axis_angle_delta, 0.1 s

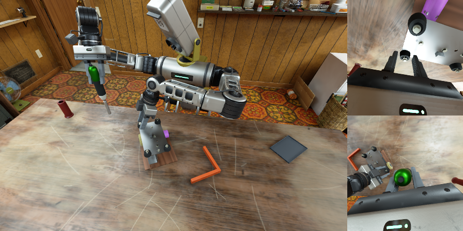R 424 -237 322, 40 14 -91, 34 -94 0, 31. L 395 -97 115, 26 -31 -91, 77 64 0, 39. Base. Camera 822 219 635, -69 -26 -68, -34 94 -1

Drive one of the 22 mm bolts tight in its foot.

right position: 0.0 0.0 0.1; rotation: 0.24 -0.93 0.28 0.2; gripper: 0.0
left position: 0.0 0.0 0.9
base: 0.0 0.0 0.0
